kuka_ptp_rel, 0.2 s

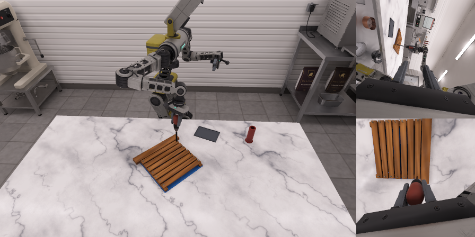R joints 82 112 -94 129 -105 87 129, 219 -479 181, -7 -20 -98, -94 34 0, 32. L joints -10 33 5 115 123 -80 -165, 309 142 238, 0 -100 1, 0 1 100, 40. Torso joints 435. Base. Camera 524 -1324 987, -25 72 -65, 95 32 -1

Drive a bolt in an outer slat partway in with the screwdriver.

R: PTP_REL {A1 -0.02, A2 -0.03, A3 -0.04, A4 0.00, A5 -0.03, A6 -0.04, A7 0.05}
R: GRIP(0.0)
